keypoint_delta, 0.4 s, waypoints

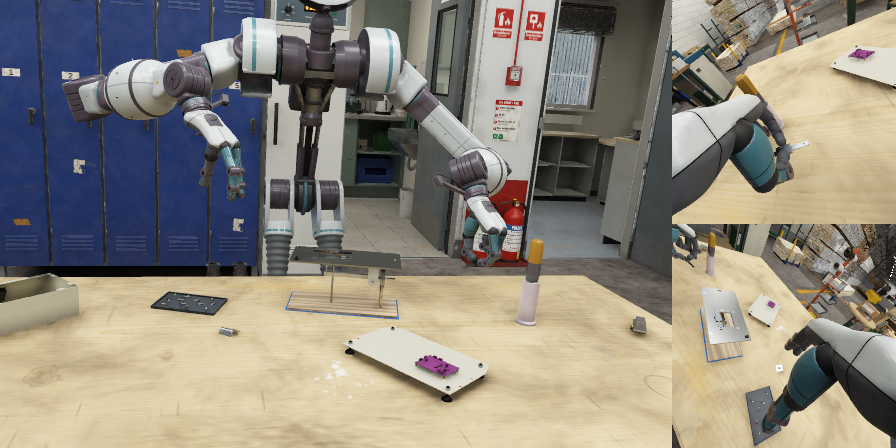R -246 258 1343, 0 100 0, 66 0 -75, 119, tips 21 -14 152, 30 130 154, 6 130 154. L 381 432 1425, -10 99 -7, -55 0 83, 2, tips 25 -41 134, 28 -71 136, 9 -56 79. Base. Camera 532, 2 24 97, 100 -6 0

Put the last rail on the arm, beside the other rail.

R500500500500500499500500499t500500500i500500500m500500500 L348459453502499505490500509t501493497i501507496m500500500 B500500500
